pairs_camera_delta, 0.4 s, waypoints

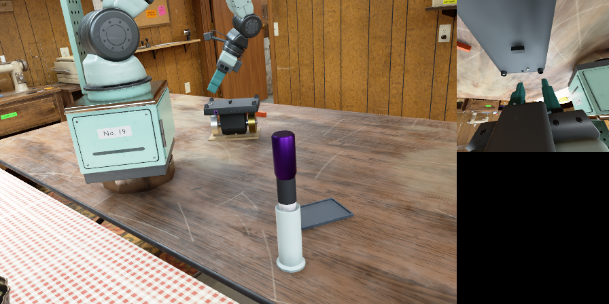R -50 -213 1250, -47 80 36, -2 40 -92, 36. Camera 408, -10 -93 -35

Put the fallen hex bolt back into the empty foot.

position x=+4 y=+0 z=-1 rotation rx=+5.2 ry=+14.3 rz=+19.6
